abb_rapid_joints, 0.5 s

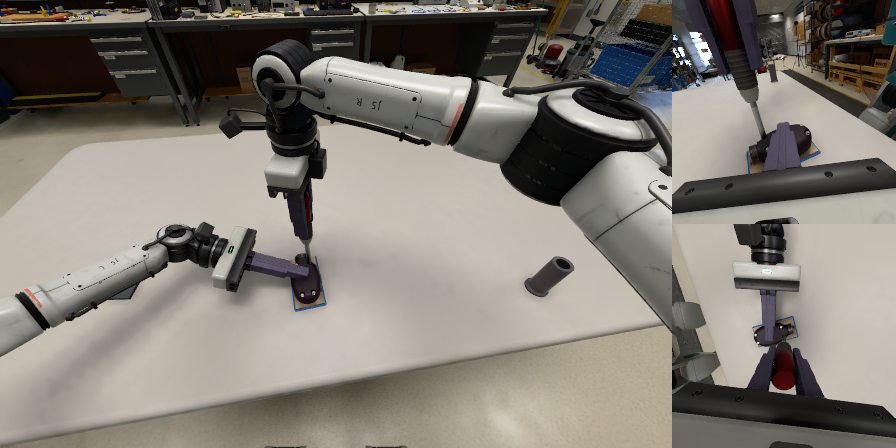R joints 93 -1 -86 68 -88 94 -10, 484 61 175, 1 1 -100, 98 -18 1, 30. L joints 44 46 -66 80 -40 60 -99, 446 72 57, -8 -95 -31, -100 9 0, 0. Torso joints 326. Base. Head 0 47. Camera 149 0 534, 68 0 -73, 0 -100 0
T_ROB_R: MoveAbsJ [93.4,-1.5,-86.5,67.7,-88.3,93.8,-10.1], vmax, fine, tool0;
T_ROB_R: g_MoveTo 29.6;
T_ROB_L: MoveAbsJ [43.9,45.8,-66.4,79.6,-40.1,60.5,-99.4], vmax, fine, tool0;
T_ROB_L: g_MoveTo 0.0;
Set_torso [325.8];
Set_base [0.0,0.0,0.0];
Set_head [-0.1,47.2];

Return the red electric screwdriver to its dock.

T_ROB_R: MoveAbsJ [96.1,-1.3,-84.7,67.0,-86.3,96.5,-10.6], vmax, fine, tool0;
T_ROB_R: g_MoveTo 0.0;
T_ROB_L: MoveAbsJ [44.0,45.8,-66.6,79.5,-40.4,60.3,-99.2], vmax, fine, tool0;
T_ROB_L: g_MoveTo 0.1;
